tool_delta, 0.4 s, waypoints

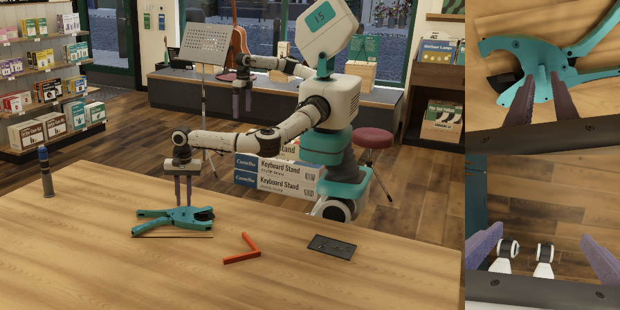R 55 632 2135, 0 100 0, 45 0 89, 128. L -171 787 1478, 0 100 -1, -100 0 0, 26. Base. Camera 868, 0 37 93, 100 -1 0

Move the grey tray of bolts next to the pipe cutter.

R500500500 L496466505500500547534
